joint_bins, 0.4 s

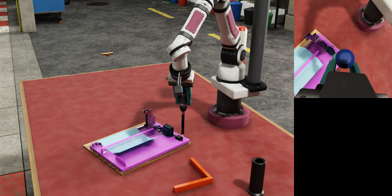R joints -33 27 100 -39 95 134, 270 128 941, -27 -39 -88, -82 57 0, 29. Camera 795 1218 1456, -31 -87 -38, -94 34 -2

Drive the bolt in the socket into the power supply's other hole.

128 128 131 130 123 130 1
